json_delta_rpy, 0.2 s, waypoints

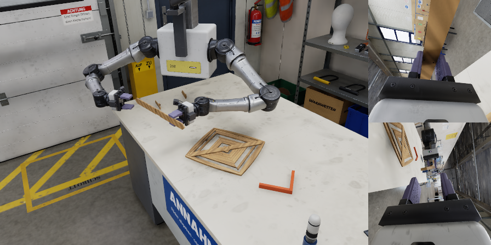R 448 -162 222, 0 100 0, 0 0 100, 46. L 560 122 221, 87 -50 -1, -1 0 -100, 30. Base. Camera 1634 618 896, -80 -33 -51, -35 94 -6

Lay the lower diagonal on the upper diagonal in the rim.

{"right": {"position": {"x": 0.7, "y": 19.3, "z": 0.0}, "rotation": {"roll": 0.0, "pitch": 0.0, "yaw": 0.5}}, "left": {"position": {"x": 0.1, "y": 0.3, "z": 0.2}, "grip": 0.02}}
